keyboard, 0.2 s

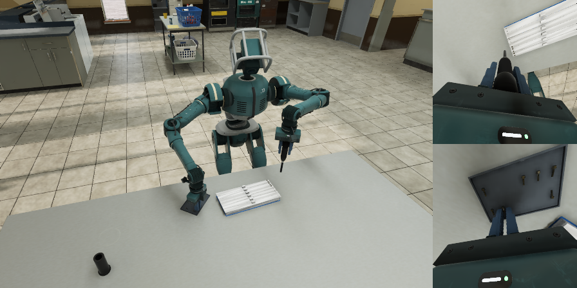R -94 983 867, 0 100 0, 46 0 89, 8. L 330 734 996, 0 100 0, -97 0 24, 35. Base. Camera 999, 0 57 82, 100 0 0

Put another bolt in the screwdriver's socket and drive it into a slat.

R> f1 L> x35
